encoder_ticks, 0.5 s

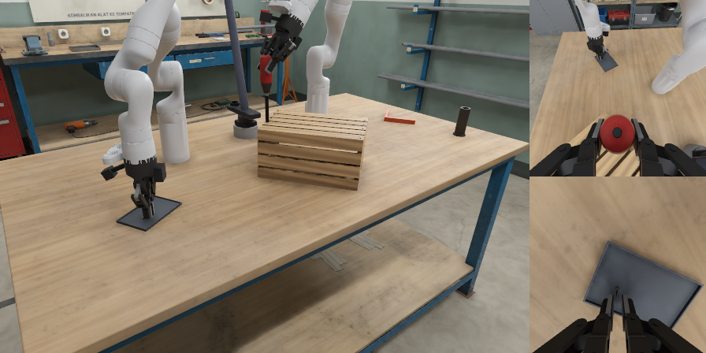R joints -14 39 28 116 -33 32 -61, 397 -549 37, 0 0 -100, -81 59 0, 11. L joints 1 19 -58 99 -10 41 -133, 311 -117 338, -3 -60 -80, -100 6 0, 37. Camera 1244 -787 534, -73 52 -44, 58 82 0
1888,2491,2362,3367,1676,2417,1349,11,2059,2264,1390,3179,1929,2518,530,37

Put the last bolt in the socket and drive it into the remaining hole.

1878,2508,2347,3368,1661,2398,1359,11,2065,2264,1397,3186,1938,2513,528,27
